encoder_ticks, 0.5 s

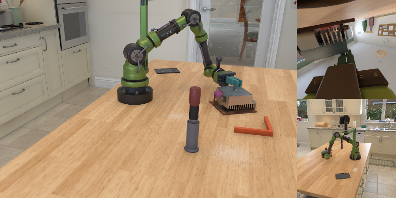R joints -37 56 6 102 -133 115 -62, 458 115 91, 67 -74 0, 74 67 -1, 8. Camera 464 -1164 485, -30 88 -36, 95 32 0
1630,2688,2118,3204,539,3360,1345,8

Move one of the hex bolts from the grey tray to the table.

1630,2688,2119,3215,541,3362,1353,0
